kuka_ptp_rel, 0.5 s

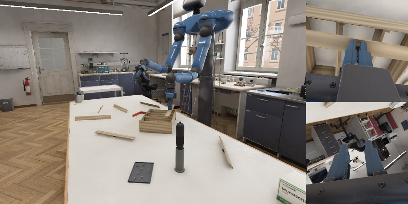R joints -18 25 85 33 -57 -14, 685 81 371, 58 66 -48, -58 75 32, 29. L joints 20 18 75 1 -93 122, 521 369 143, 1 -2 -100, 61 79 -1, 7. Torso joints 816. Base. Camera 1165 1521 501, -39 -89 -23, -91 41 -2

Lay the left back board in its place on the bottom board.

R: PTP_REL {A1 -0.03, A2 0.08, A3 -0.17, A4 -0.01, A5 0.06, A6 -0.02}
R: GRIP(26.0)
L: PTP_REL {A1 0.26, A2 0.51, A3 -4.40, A4 -0.81, A5 3.80, A6 0.84}
L: GRIP(0.5)
